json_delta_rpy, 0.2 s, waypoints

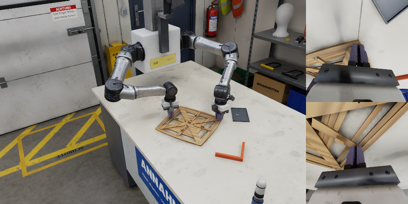R 408 -155 31, -1 0 -100, -30 -95 0, 5. L 599 69 26, 0 0 -100, 99 -11 0, 5. Base. Camera 1524 -851 896, -77 40 -51, 49 87 -6

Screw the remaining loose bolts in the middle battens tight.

{"right": {"position": {"x": 0.0, "y": 0.0, "z": -2.0}, "rotation": {"roll": 0.0, "pitch": 0.0, "yaw": -0.1}, "grip": 0.07}, "left": {"position": {"x": 0.2, "y": 0.2, "z": 0.0}, "grip": 0.00}}
